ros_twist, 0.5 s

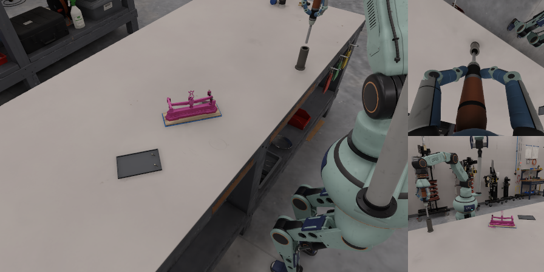R 367 -474 270, 0 1 -100, 2 100 1, 22, tips 0 -25 144, 14 8 142, -14 9 142. Base. Camera -11 782 836, 41 -55 -73, -80 -60 -1

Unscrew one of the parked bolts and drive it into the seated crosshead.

twist: {linear: {x: 0.001, y: 0.000, z: 0.013}, angular: {x: 0.00, y: 0.00, z: 0.00}}
gripper: {position: 0.007}
thumb: {thumb_x: 0.000, thumb_y: 0.002, thumb_z: -0.002}
index: {index_x: 0.003, index_y: -0.001, index_z: 0.003}
middle: {middle_x: -0.002, middle_y: -0.002, middle_z: 0.000}
cmd_vel: {linear: {x: 0.000, y: 0.000}, angular: {z: 0.000}}
